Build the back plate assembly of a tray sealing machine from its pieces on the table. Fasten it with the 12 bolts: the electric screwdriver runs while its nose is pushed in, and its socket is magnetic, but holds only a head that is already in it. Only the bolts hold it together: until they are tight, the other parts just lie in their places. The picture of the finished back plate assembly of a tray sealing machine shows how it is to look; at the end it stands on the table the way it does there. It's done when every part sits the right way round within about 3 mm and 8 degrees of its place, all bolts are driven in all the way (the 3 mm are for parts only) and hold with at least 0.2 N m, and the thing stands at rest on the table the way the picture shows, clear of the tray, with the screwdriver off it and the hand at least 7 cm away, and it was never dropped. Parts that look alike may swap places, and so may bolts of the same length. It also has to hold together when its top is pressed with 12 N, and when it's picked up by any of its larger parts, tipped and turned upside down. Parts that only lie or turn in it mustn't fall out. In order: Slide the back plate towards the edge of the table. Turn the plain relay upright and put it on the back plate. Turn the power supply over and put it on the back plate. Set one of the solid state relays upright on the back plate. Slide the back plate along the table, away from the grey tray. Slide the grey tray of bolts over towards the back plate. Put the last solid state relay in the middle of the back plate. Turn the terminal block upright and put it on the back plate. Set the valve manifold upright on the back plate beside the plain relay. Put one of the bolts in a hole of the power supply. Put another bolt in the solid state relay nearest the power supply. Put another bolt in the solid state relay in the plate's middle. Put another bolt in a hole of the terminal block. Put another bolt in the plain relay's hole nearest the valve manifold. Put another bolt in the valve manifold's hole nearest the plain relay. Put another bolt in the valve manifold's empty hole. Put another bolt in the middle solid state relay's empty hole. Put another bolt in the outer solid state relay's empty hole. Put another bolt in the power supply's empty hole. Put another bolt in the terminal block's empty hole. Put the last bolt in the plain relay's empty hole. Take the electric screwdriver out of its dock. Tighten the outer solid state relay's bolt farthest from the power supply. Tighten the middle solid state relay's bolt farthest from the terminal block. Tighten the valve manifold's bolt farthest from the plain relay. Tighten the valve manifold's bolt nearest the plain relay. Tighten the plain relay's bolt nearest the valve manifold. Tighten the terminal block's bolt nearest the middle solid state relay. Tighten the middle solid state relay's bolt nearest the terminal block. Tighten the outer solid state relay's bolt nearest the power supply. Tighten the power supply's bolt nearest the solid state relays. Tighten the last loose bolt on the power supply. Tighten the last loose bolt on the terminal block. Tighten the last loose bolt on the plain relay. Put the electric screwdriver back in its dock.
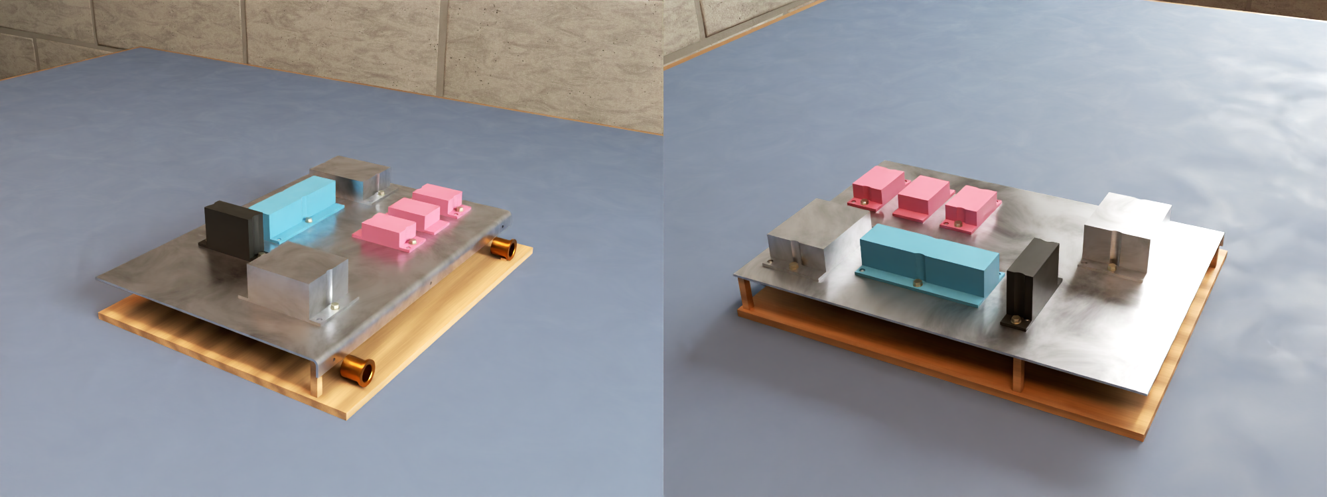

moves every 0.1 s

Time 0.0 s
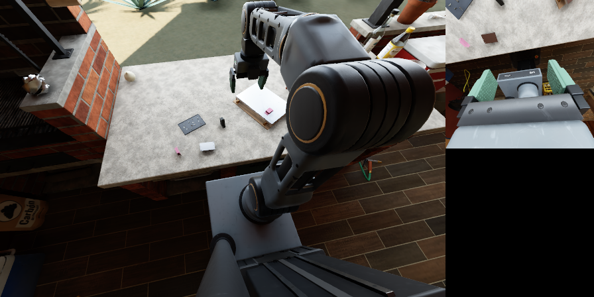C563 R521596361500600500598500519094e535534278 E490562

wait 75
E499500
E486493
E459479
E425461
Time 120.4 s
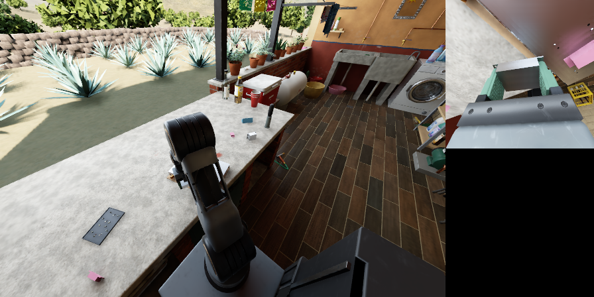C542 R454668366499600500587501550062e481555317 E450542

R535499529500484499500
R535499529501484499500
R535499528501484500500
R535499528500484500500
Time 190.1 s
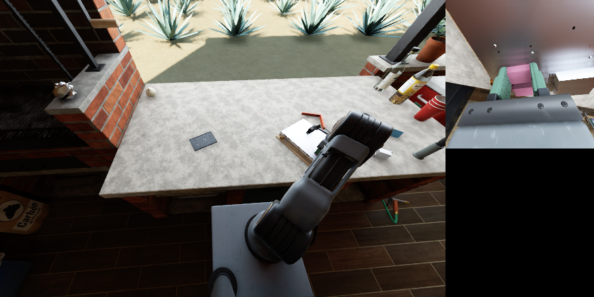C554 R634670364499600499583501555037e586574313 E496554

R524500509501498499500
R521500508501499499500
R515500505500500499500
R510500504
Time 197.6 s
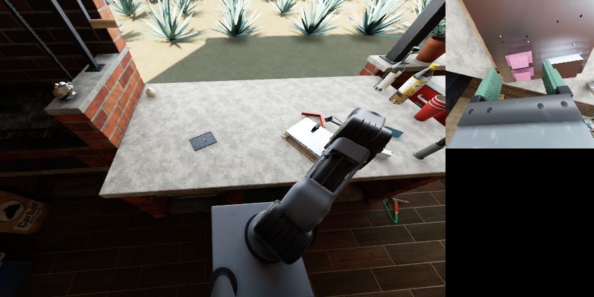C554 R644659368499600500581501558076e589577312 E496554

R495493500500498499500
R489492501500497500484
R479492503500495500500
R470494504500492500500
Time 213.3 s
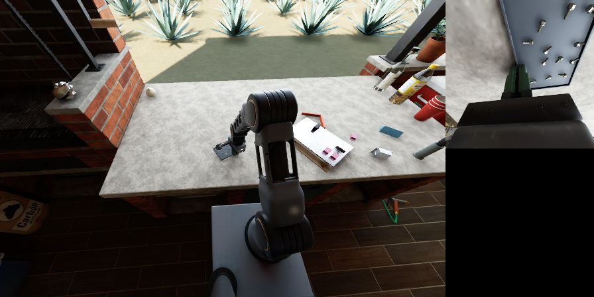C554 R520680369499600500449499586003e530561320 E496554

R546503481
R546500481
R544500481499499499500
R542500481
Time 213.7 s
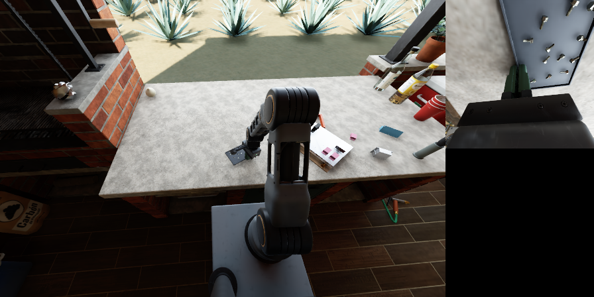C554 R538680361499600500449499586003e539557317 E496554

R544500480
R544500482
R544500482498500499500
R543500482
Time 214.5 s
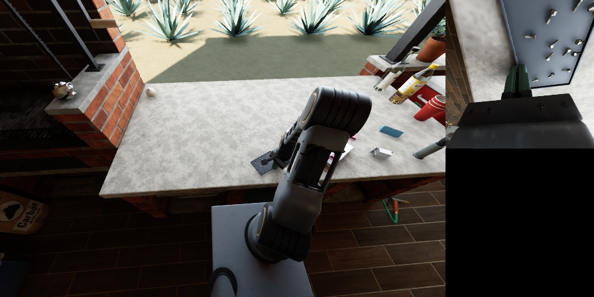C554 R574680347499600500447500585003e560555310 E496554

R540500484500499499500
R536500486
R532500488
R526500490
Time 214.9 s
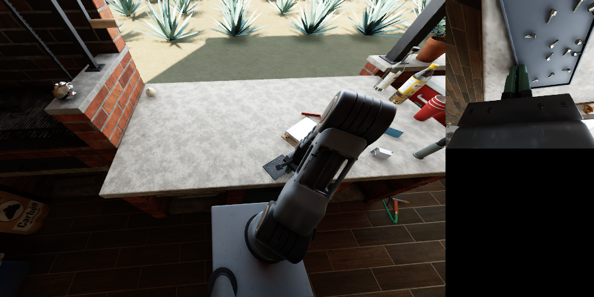C554 R590680341499600500446500584003e568556307 E496554

R521500492
R515500494
R510500497
R505500499
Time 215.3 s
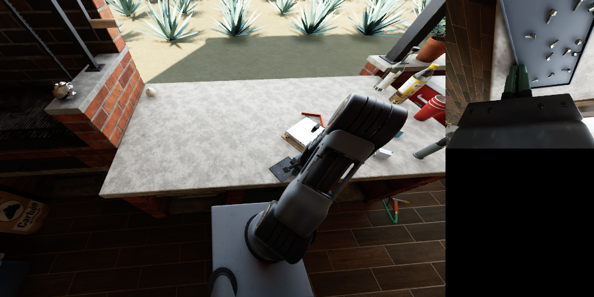C554 R596680339499600500446500584003e572556305 E496554

R502500500
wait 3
R501500500
hold
R501503500500500500515
R501503500500500500507
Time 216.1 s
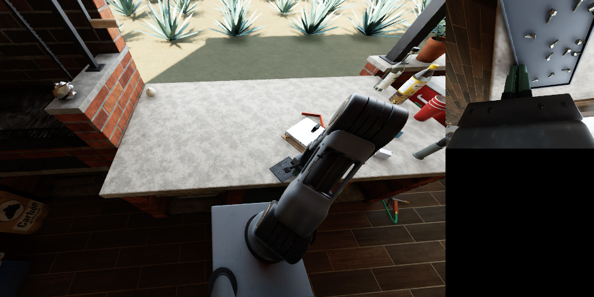C554 R597680339499600500446499584003e572556305 E496554

hold
hold
hold
hold
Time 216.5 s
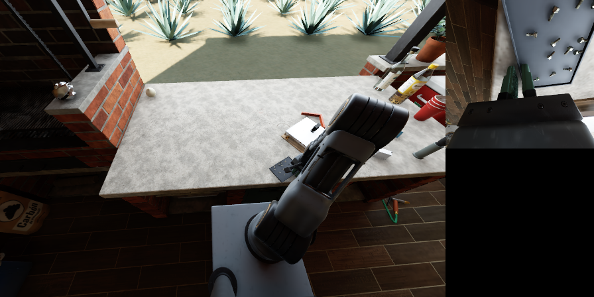C554 R597680338500600500446500584011e572556305 E496554

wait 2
R499502500
R499500500
R499496501500500499500
R498489502502503496500
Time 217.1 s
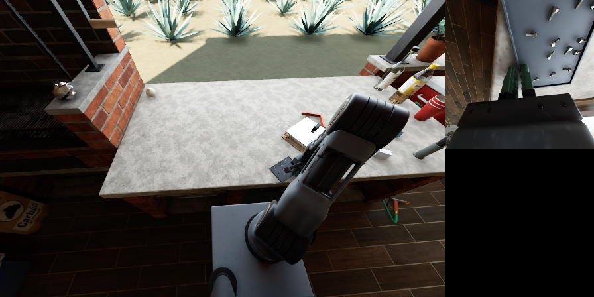C554 R597679338500600500446500584010e571556305 E496554

R496484503503506494540
R495482504505508491540
R495482505506510488540
R494483505506510487540
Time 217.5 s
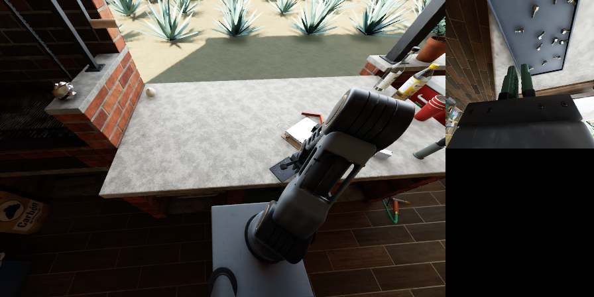C554 R595673340511599506455500589010e564550300 E496554

R493485505505510488540
R493486505505511488540
R493485505504512486540
R492483506504514483540
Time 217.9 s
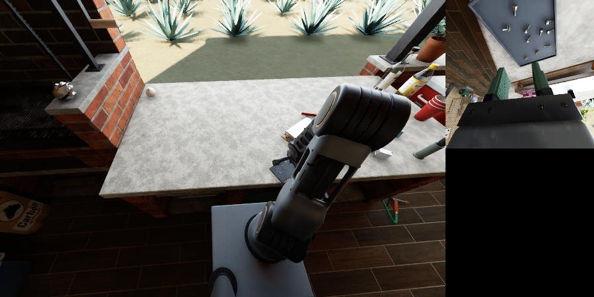C554 R592665342534594509471501596048e556546298 E496554

R491482507505515481540
R491482508504515480537
R491483508503514482500
R493488506502511487500
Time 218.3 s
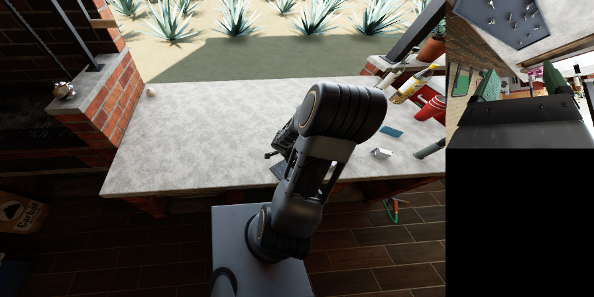C554 R588657345561579504493500600084e548545299 E496554

R496492503500507492500
R499496501500503496500
hold
hold
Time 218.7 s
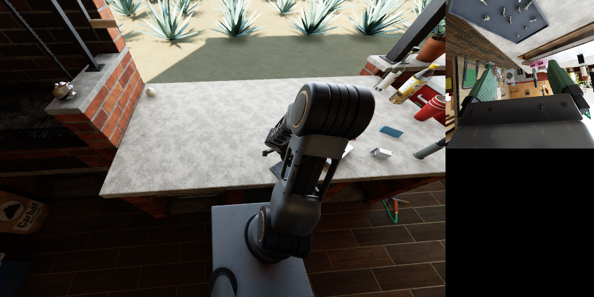C554 R587655346567574501499500600094e546546301 E496554

hold
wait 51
R500499500
R500497500
R499493500500501500500
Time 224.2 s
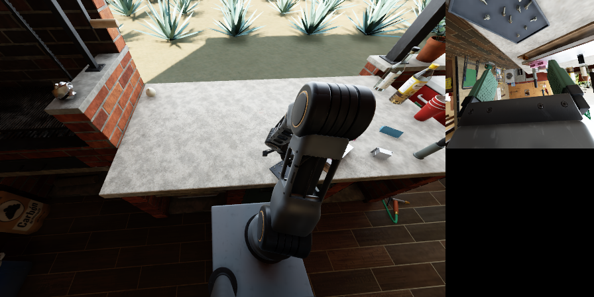C554 R587655346567575501499500600094e546546300 E496554

R496487501500504501500
R491481503500508501476
R484478504500514502500
R476477506500519504500
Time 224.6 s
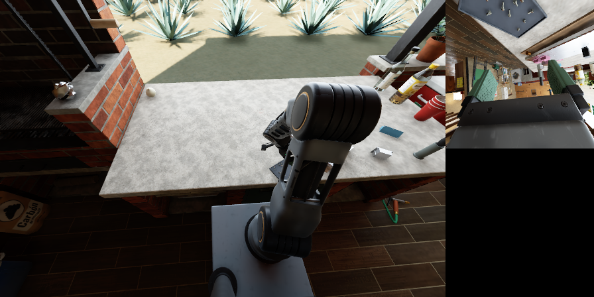C554 R583647347565576493511500599094e544544297 E496554

R470477507501524505500
R466478508502528505500
R465478509502529506500
R465479510502529506500
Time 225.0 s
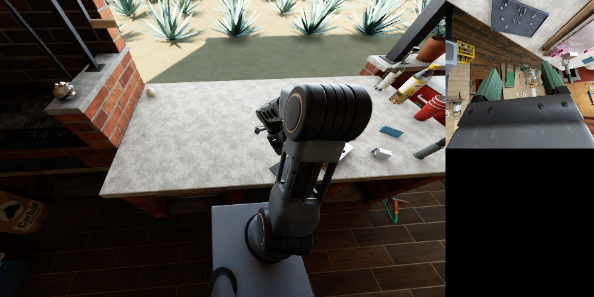C554 R570638349554580475543499590074e541544297 E496554

R465481510503529505500
R464483510503528504500
R464484511504528504500
R465485511504529503500
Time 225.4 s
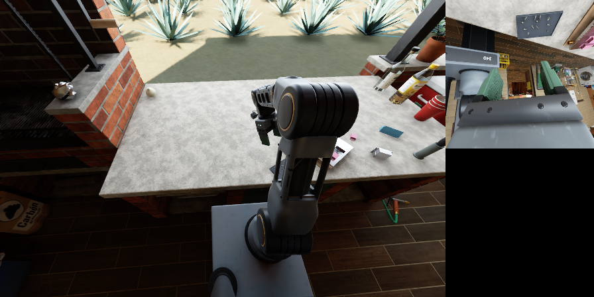C554 R553629354531586459580500560070e539546301 E496554

R465485511505529503500
R465486511505528503500
R468488511504526502500
R474491510504522501500
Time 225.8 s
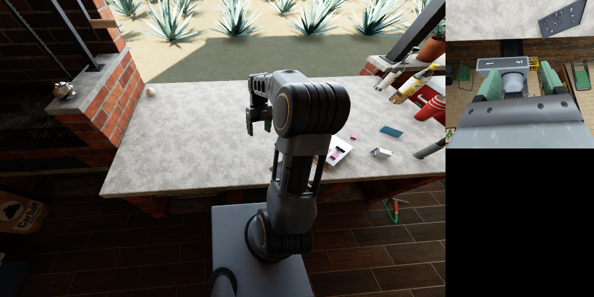C554 R538623359510589456597500523070e538547302 E496554

R482493506503515500500
R490495503502509500500
R496498502
R499500501
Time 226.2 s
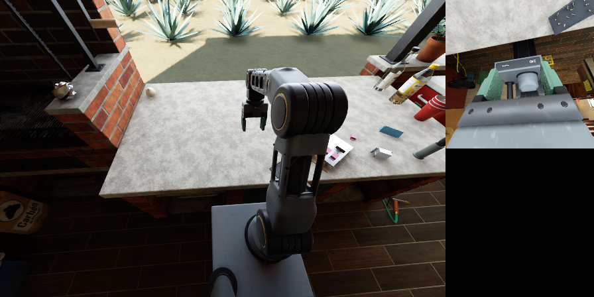C554 R533621361504591458600500508070e537547302 E496554

hold
hold
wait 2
B492500500
B477500500
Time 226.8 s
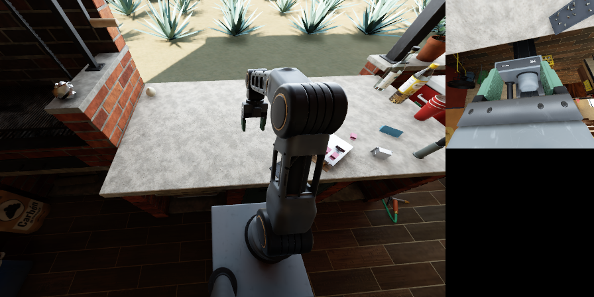C555 R532621360503591458600500508070e537547303 E496554

B462500500
B455500500
B457500500
B466500500
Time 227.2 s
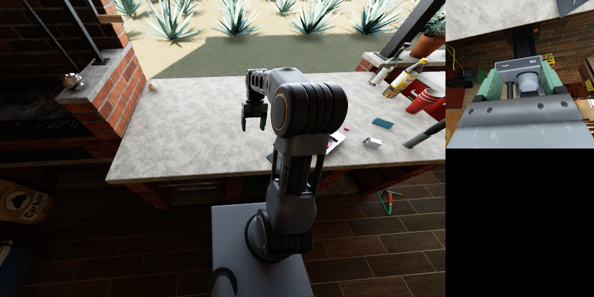C554 R532621361503591458600500508070e537547305 E496554

B482500500
R501501502 B495500498
R503501503499501500500 B500500492
R506500501 B500500485
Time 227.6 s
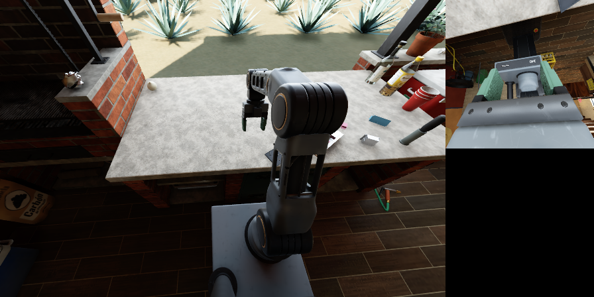C554 R533621361503590457600500507070e537547302 E496554

R510499499500502500500 B500500478
R511500500500503500500 B500500472
R512500501500504500500 B500500465
R512500500500503500500 B500500459
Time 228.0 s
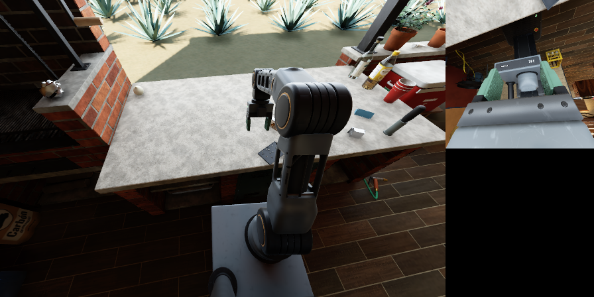C554 R538621361501591458600500503070e538547303 E496554

R512500500500503500500 B501500453
R511500500500503500500 B501500448
R510500500500503500500 B500500443
R509500500500502500500 B499500438
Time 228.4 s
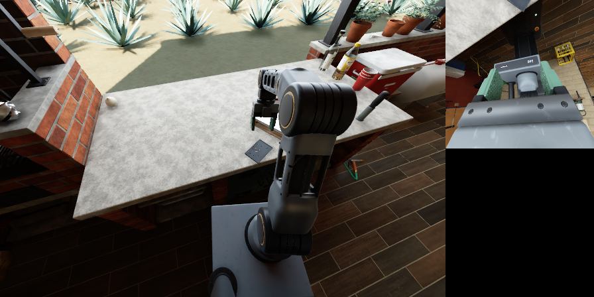C554 R543621361499590457600500498070e540547303 E496554

R509500500500502500500 B500500433
R509500500500502500500 B500500429
R508500500500502500500 B500500426
R507500499500502500500 B500500423
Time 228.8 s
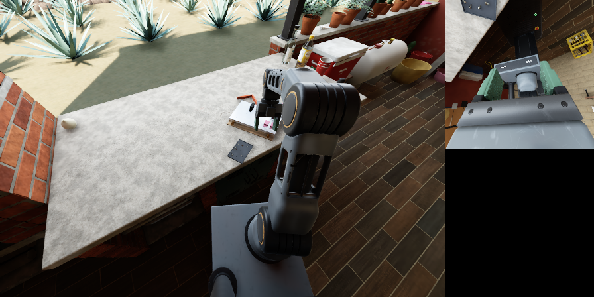C554 R546621361498590457600500496070e542547303 E496554

R506500499 B500500420
R506500500500501500500 B500500417
R505500499 B500500416
R504500500500501500500 B500500415
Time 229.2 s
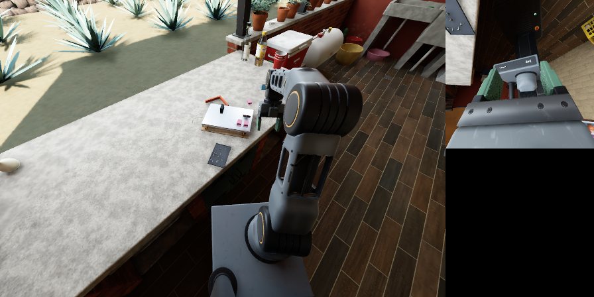C554 R549621361497590457600500494070e542547303 E496554

R502500500 B500500415
R501500500 B500500415
B500500416
B500500417
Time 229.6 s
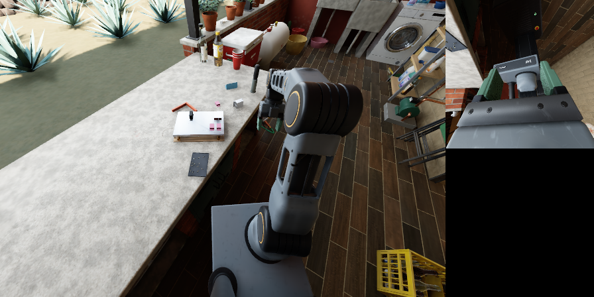C554 R549621361497590457600500493070e542547303 E496554

R499500500 B500500419
R497500500 B500500422
R496500500500499500500 B500500425
R495500500 B500500428
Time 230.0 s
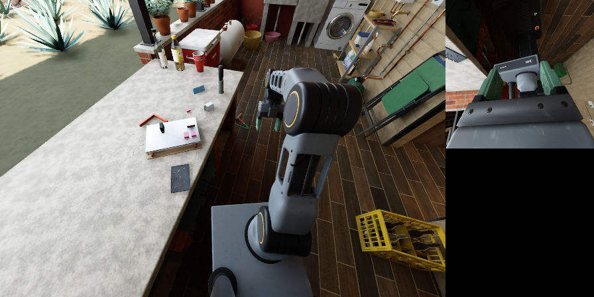C554 R548621361497590457600500494070e543547303 E496554

R494499500500498500500 B500500432
R493499500 B500500436
R493500501500498500500 B500500442
R492500501500498500500 B500500447
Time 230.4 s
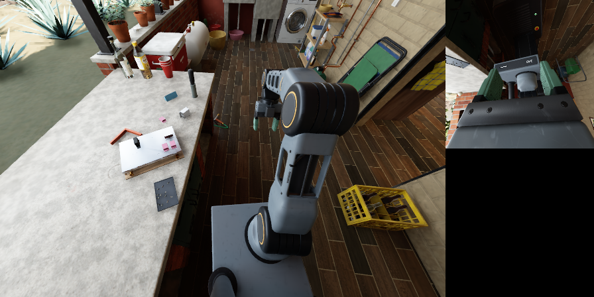C554 R545621361498590457600500497070e542547303 E496554

R491500500500498500500 B500500453
R490500500500498500500 B500500458
R490500500500497500500 B500500465
R489500500500497500500 B500500471
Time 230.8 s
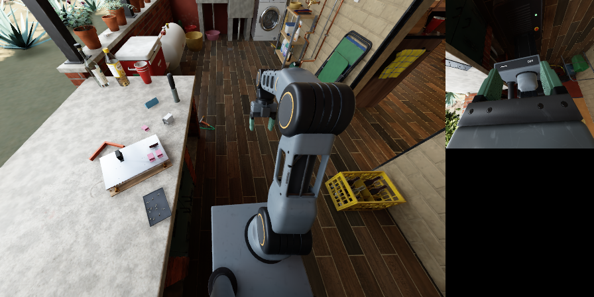C554 R540621361500590457600500501070e540547303 E496554

R489500500501497500500 B500500478
R489500500501497500500 B500500484
R488500500500497500500 B500500491
R488500500500497500500 B501500497
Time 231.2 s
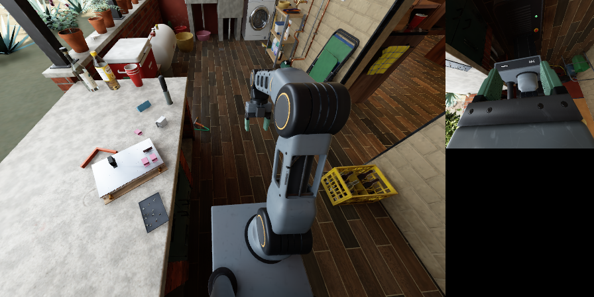C554 R535621361502591458600500505070e538547302 E496554

R489500499500497500500 B504500500
R492500499 B510500501
R495500500 B516500501
B522500501
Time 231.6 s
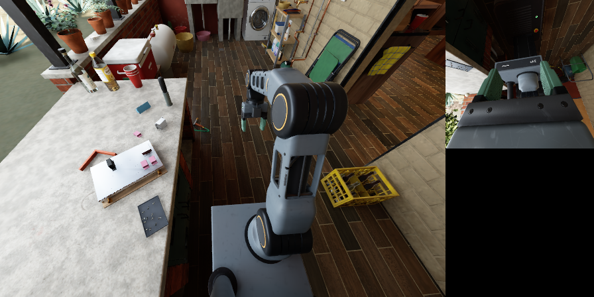C554 R532621361503591458600500507070e537547301 E496554

R500500501 B527500501
B533500500
B538500500
B543500500
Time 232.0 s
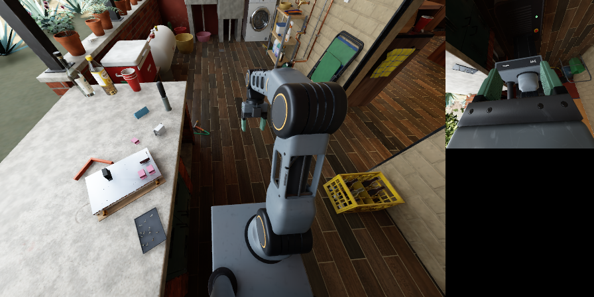C554 R532621361503591458600500507070e537547300 E496554

R500500500 B548500500
B552500500
B556500501
R499500500500499500500 B560500501
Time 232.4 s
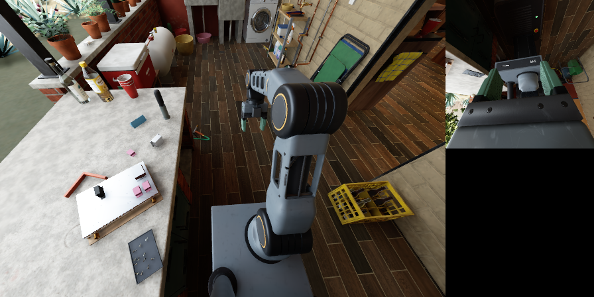C554 R532621361503591458600500508070e537547299 E496554

B564500501
R500500501 B566500500
R501500500 B569500500
B571500500
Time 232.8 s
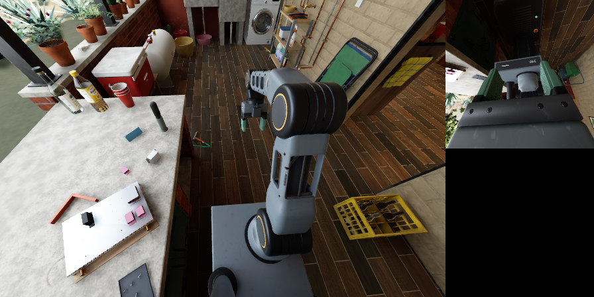C554 R532621361503591458600500508070e537547303 E496554

B572500501
B573500501
B573500500
B573500500
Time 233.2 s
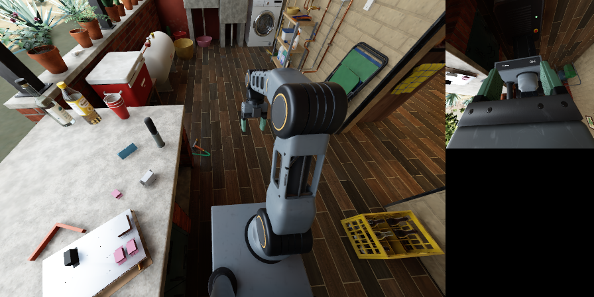C554 R532621361503591458600500508070e537547302 E496554

B573500500
B573500501
B571500501
B569500501
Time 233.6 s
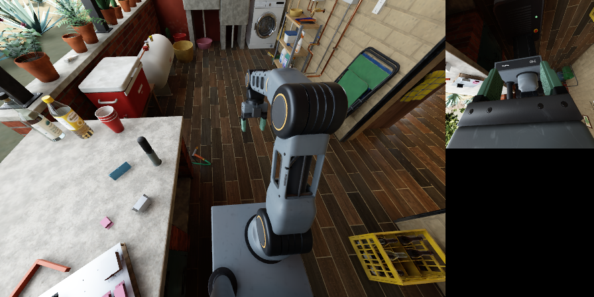C554 R532621361503591458600500508070e537547298 E496554

B567500500
B564500500
B560500500
B557500500
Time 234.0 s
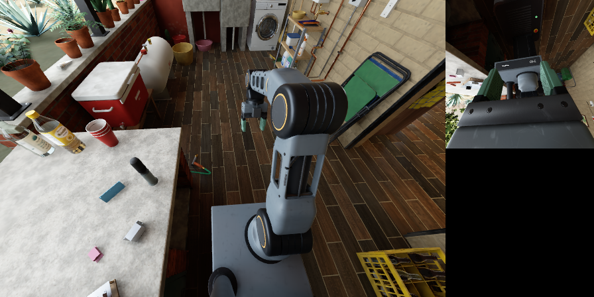C554 R532621361503591458600500508070e537547299 E496554

B553500500
B549500500
B544500501
B539500501
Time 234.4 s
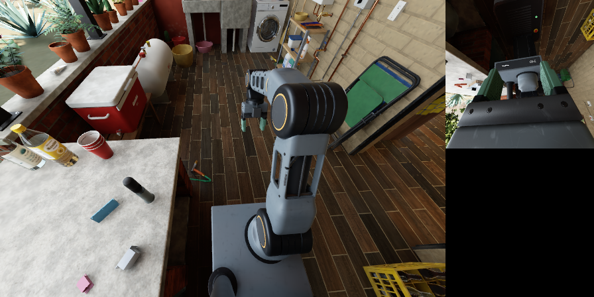C554 R532621361503591458600500508070e537547300 E496554

B534500500
B529500500
B523500500
B517500500
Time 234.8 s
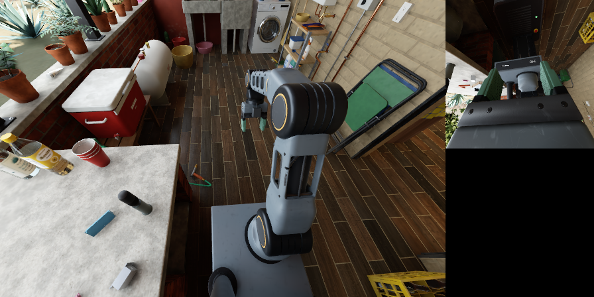C554 R532621361503591458600500508070e537547301 E496554

B511500500
B505500500
B501500502
R498500499 B500500507
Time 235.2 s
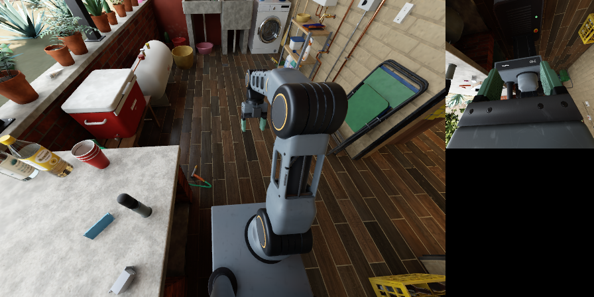C554 R532621361503591458600500508070e537547302 E496554

R494500500500499500500 B500500515
R490500500500498500500 B500500522
R488500499500497500500 B500500529
R488500498500497500500 B500500535
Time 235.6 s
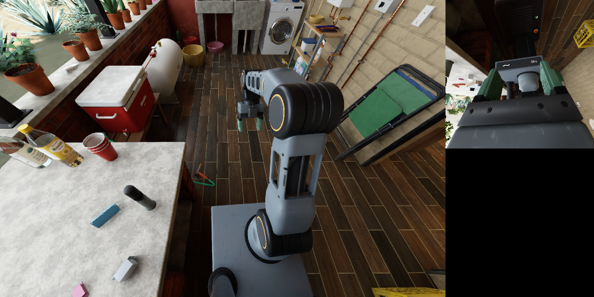C554 R529621360505591458599500511070e536547302 E496554

R488500499500497500500 B500500541
R489499499500497500500 B500500547
R489500498500497500500 B500500552
R490500498500497500500 B500500557
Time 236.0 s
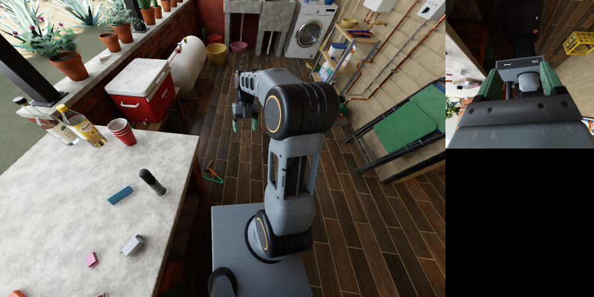C554 R524621360507591458599500516070e534547302 E496554

R491500498 B500500562
R491500499500498500500 B500500567
R491500499500497500500 B500500571
R492500498 B500500575
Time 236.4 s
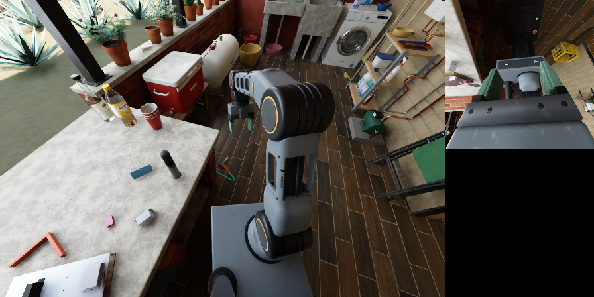C554 R519621359509591458598500520070e534547302 E496554

R493500498500498500500 B500500578
R494500499 B500500580
R495500499500499500500 B500500582
R496500499 B500500584
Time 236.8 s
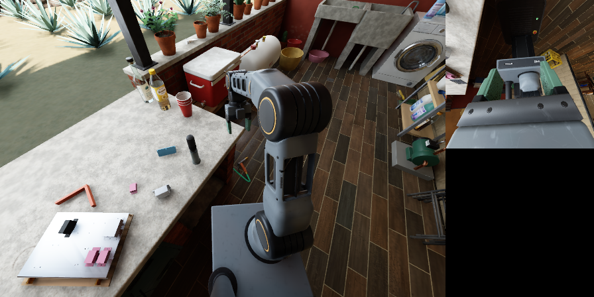C554 R517621358509591459598500522070e533547302 E496554

R497499499500499500500 B500500585
R498499499 B500500585
R499500500 B500500585
B500500584
